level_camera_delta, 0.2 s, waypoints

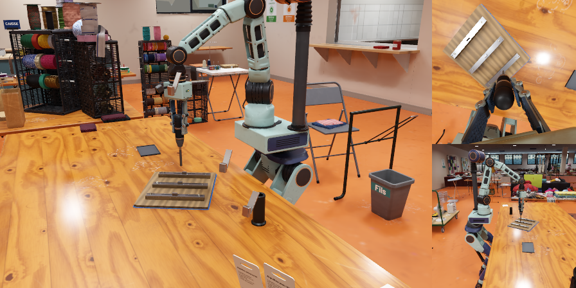R -150 403 1436, 0 100 0, -82 -1 58, 35. Base. Camera 620, -1 31 95, 100 2 0

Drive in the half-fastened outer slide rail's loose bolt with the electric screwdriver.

R458501503500500501490
